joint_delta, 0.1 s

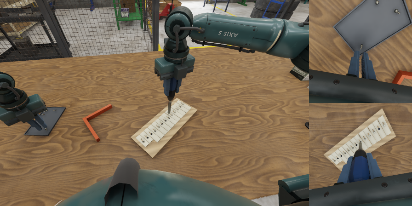R joints 98 36 -90 101 -83 93 -129, 453 -132 169, 0 0 -100, 25 -97 0, 28. L joints 83 63 -93 93 -94 81 61, 474 364 45, 0 0 -100, 51 -86 0, 7. Torso joints 309. Base. Camera 109 -13 478, 68 -12 -72, -17 -99 0

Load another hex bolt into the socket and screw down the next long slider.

R490503495509491491505472 L486496497491497484514499 B500500500
